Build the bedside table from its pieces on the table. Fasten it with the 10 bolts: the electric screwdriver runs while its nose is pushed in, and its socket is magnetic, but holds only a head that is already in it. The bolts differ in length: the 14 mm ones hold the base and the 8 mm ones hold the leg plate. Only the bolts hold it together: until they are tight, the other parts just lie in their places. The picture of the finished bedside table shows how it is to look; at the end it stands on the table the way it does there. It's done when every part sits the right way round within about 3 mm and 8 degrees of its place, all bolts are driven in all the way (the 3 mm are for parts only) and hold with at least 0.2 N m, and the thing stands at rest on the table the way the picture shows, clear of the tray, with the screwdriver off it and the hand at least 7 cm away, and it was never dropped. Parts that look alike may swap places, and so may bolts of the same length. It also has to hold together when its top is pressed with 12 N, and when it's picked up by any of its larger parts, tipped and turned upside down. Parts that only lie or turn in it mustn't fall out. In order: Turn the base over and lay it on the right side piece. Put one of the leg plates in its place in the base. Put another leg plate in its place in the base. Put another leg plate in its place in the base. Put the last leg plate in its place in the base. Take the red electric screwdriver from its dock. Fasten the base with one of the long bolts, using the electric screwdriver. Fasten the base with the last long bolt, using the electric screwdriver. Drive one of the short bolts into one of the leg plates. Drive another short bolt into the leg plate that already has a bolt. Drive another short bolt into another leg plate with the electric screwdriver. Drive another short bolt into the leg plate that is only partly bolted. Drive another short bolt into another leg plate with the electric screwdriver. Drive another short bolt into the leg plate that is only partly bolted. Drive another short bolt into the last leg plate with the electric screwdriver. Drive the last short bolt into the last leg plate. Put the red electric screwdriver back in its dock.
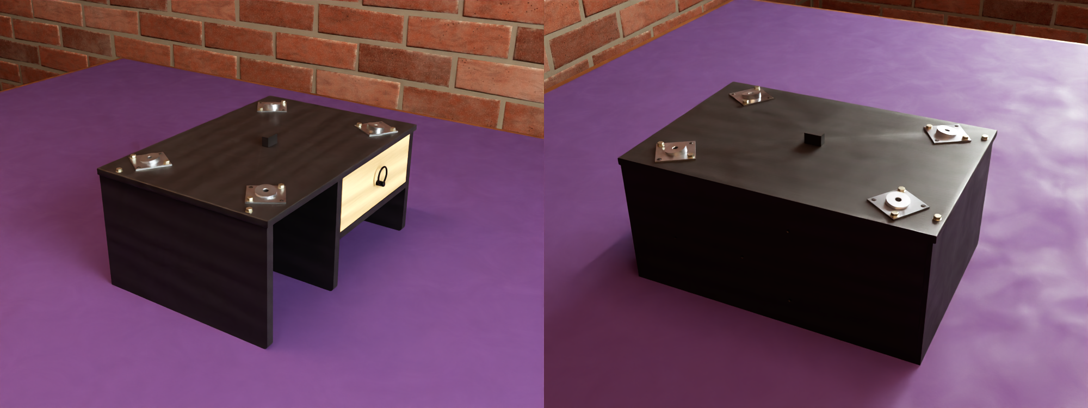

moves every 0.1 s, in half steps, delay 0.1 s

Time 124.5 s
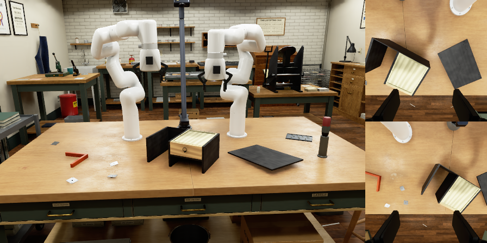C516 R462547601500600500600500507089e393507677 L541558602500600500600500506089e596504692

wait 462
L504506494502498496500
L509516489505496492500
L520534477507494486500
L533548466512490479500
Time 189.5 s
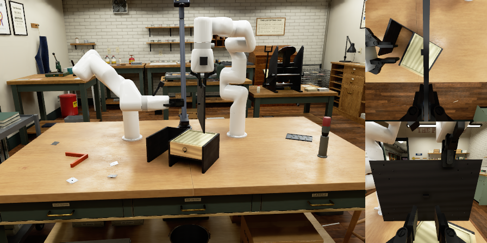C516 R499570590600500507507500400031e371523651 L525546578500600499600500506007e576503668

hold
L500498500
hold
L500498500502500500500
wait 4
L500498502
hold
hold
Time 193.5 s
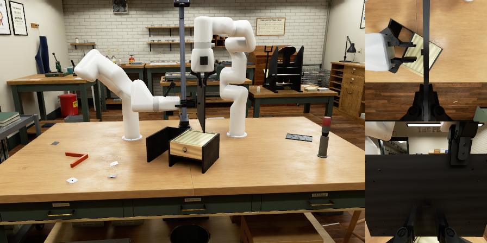C516 R515571592600500507507500400031e379522639 L525546578500600499600500506007e576503668

R524500502
R516500503500500500500
R510500501
hold
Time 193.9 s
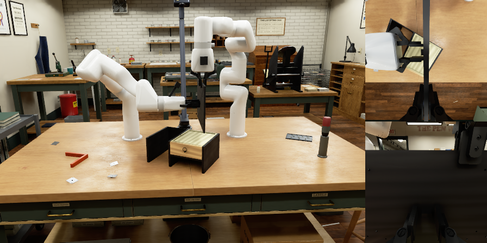C516 R519571592600501507507499400031e381523636 L525546578500600499600500506007e576503668

R500500498
R500500500500500500468
hold
hold
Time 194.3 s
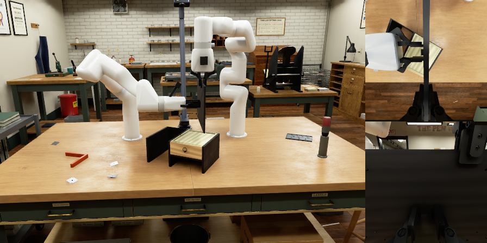C516 R519572592600501507507499400023e382523635 L525546578500600499600500506007e576503668

hold
hold
hold
hold
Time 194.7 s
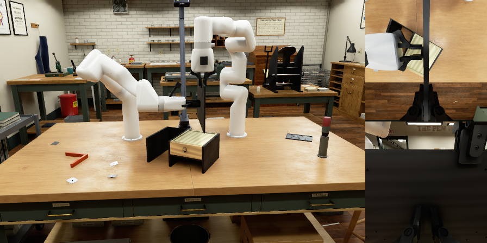C516 R519572592600501507507499400017e382523635 L525546578500600499600500506007e576503668

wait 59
L500500500500500500533
hold
hold
hold
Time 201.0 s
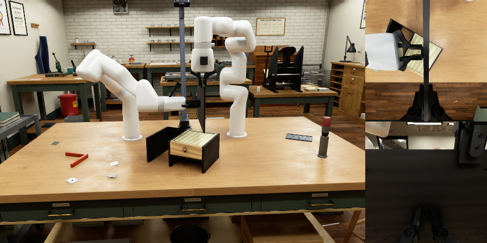C516 R519572592600501507507499400017e382523635 L525546578500600499600500506010e576503668

hold
hold
hold
hold
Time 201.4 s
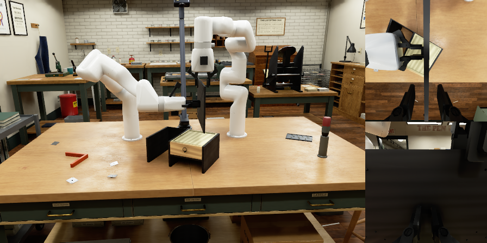C516 R519572592600501507507499400017e382522635 L525546578500600499600500506040e576503668

L500498500
R500498500 L500490500
L500476500
L500458500
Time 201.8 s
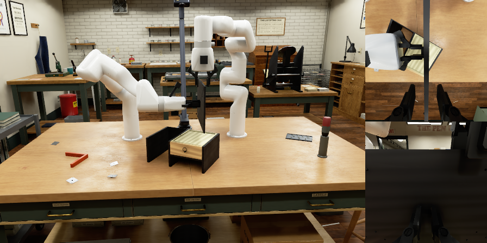C516 R519572592600501507507499400017e382522635 L525543578500600499600500506040e576504667

R498498500 L502448500
R490498499 L508442501
R478496498500500502500 L520448501
R468488498496500506500 L542462501
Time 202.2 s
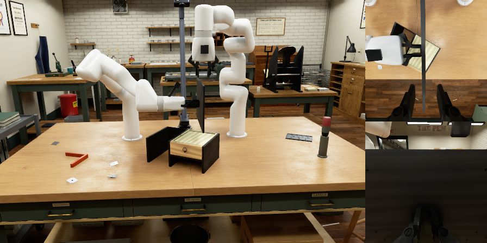C516 R517571592600502506507499400017e380522638 L527531578500600499600500506040e574505664

R466478497489498511500 L566476501
R474466496482496523500 L586488502
R482460495476496530500 L594498505
R490462495473494534500 L600500505
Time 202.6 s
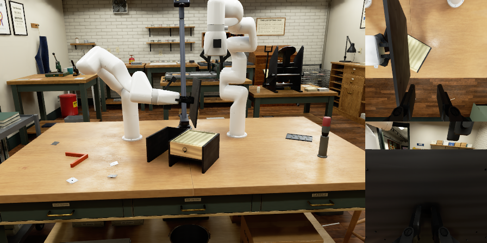C516 R511565591598519507510487401017e381516652 L544528578500600499600500506040e579503669

R491468491471494536500 L600498507
R494478494471490538500 L602498510
R494488494473488538500 L602498510
R492494493475486538500 L606500508
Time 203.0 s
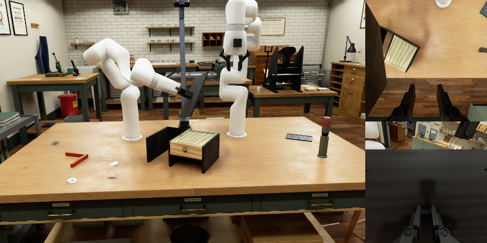C516 R509561590589544507521473406017e387510661 L564528580500600499600500506040e584502675

R490504493475486538500 L602500506
R490512495475484538500 L594502505
R490516495477482538500 L582502506
R490524493479480539500 L556502504e518500505
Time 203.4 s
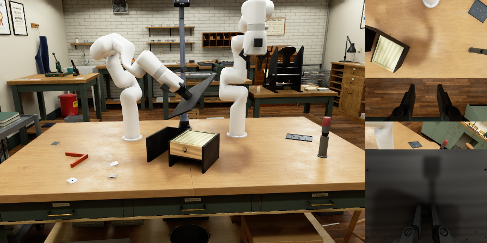C516 R507562589572569505540464416017e396506666 L585528581499600499600501506040e588502679

R490532493481478539500 L534502503
R490538495483478539500
R488544495485478539500
R490550495487476539500
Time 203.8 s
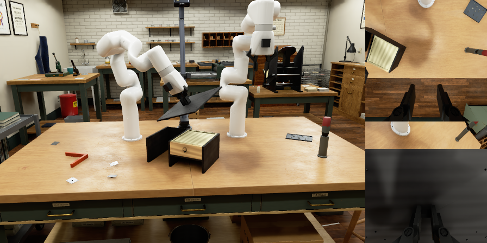C516 R505570587547588504564469430017e406503666 L591529582500600499600501506040e590502680

R490558493487476539500
R490568495489474539500
R490576497493474538500 L500500500
R492580495495478534500
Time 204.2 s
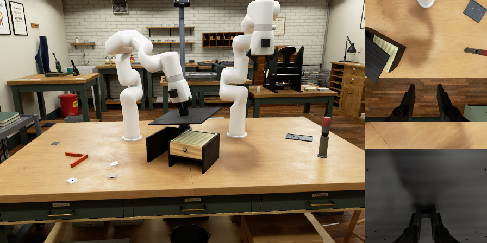C516 R502584586518598502583486446017e419502663 L591529582500600499600500506040e590502680

R494572496496484526500
R496562498497488518500
R498544498497494508500
R498526498
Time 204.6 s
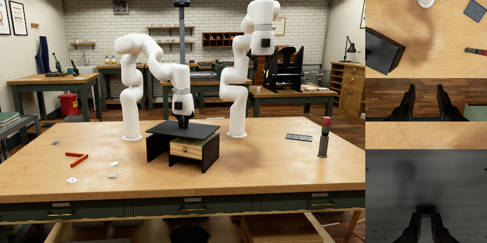C516 R501599585501600500590499457017e432504660 L591529582500600499600500506040e590502680

R500514500
hold
hold
hold
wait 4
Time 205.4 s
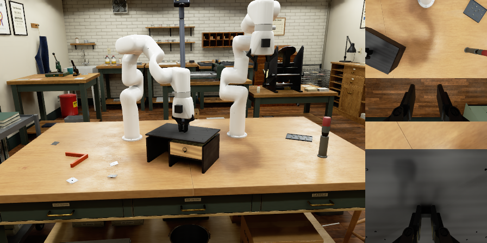C516 R501602585501600500590499457017e434504660 L591529582500600499600500506040e590502680

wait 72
R500500500500500502500
R500504498
R500508500
R498512498
R498512498
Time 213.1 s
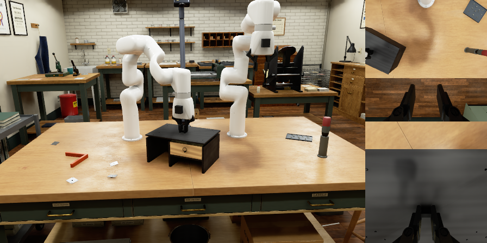C516 R501603585500600500590500457017e434504659 L591529582500600499600500506040e590502680

R498510500
R500504500
R500502500
R500502500
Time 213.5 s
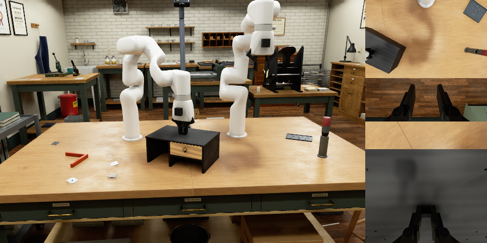C516 R501605585500600500590500457017e435504659 L591529582500600499600500506040e590502680

R498502498
R500502498
R502502500
R502504502
R500504502
R498504502
R496502500
hold
R498502498
R500502498
R500502500
R500502500500502500500
R500502500500508500500
R498502500500510500500
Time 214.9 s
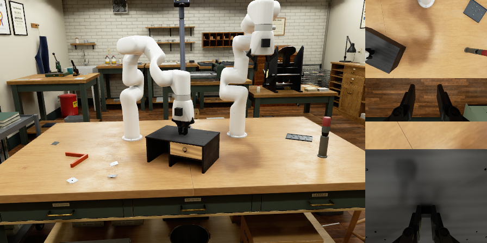C516 R501605585500600500590500456017e435504659 L591529582500600499600500506040e590502680

hold
R498502500500502500500
R498502500500496500500
R500502500500490500500
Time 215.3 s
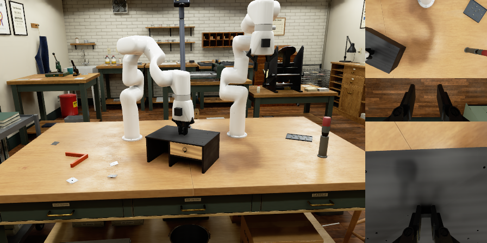C516 R501605585500600500589500454017e435504659 L591529582500600499600500506040e590502680

R500502500500486500500
R500502500500488502500
hold
R500502500500496500500
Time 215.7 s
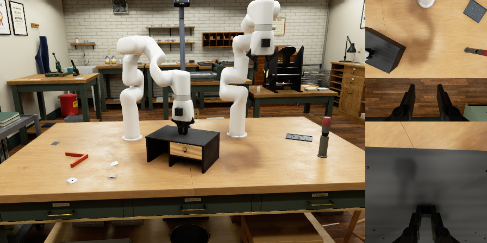C516 R501605585500600500592500460017e436504659 L591529582500600499600500506040e590502680

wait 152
R500500500
R502500500500498500515
hold
hold
